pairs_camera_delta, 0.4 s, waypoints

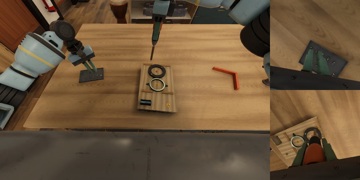R 95 -250 424, -2 51 86, 27 -82 50, 37. L -236 -113 538, 25 59 77, -88 48 -8, 11. Base. Camera 472, 0 -51 -86

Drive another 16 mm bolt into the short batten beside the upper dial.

R: position x=+15 y=-2 z=+26 rotation rx=+0.1 ry=+0.0 rz=+0.0 grip=-36 | L: position x=-48 y=+11 z=+28 rotation rx=+7.8 ry=-7.3 rz=+14.9 | base forward=+0 left=+0 turn_left=+0.0
